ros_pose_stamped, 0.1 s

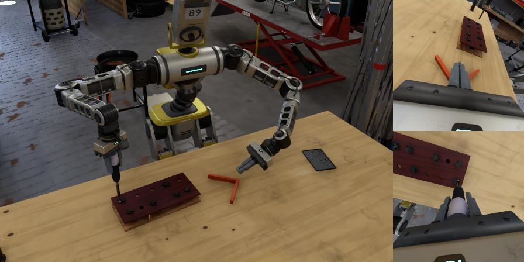R 386 -431 980, 0 0 -100, 54 -84 0, 34. L 458 43 854, 0 -89 -45, -98 -8 17, 2. Base. Camera 1428 -606 1794, -76 36 -55, 42 91 0
right_pose: {position: {x: 0.3862, y: -0.4314, z: 0.9795}, orientation: {x: -0.960, y: -0.280, z: 0.000, w: 0.002}}
right_gripper: {position: 0.0344}
left_pose: {position: {x: 0.4582, y: 0.0434, z: 0.8542}, orientation: {x: 0.655, y: -0.542, z: 0.335, w: 0.406}}
left_gripper: {position: 0.0017}
base: {forward: 0.0000, left: 0.0000, turn_left: 0.000}

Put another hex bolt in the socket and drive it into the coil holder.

right_pose: {position: {x: 0.3862, y: -0.4314, z: 0.9855}, orientation: {x: -0.965, y: -0.263, z: 0.000, w: 0.002}}
right_gripper: {position: 0.0000}
left_pose: {position: {x: 0.4534, y: -0.0046, z: 0.8606}, orientation: {x: 0.600, y: -0.546, z: 0.394, w: 0.432}}
left_gripper: {position: 0.0003}
base: {forward: -0.0002, left: 0.0000, turn_left: 0.000}
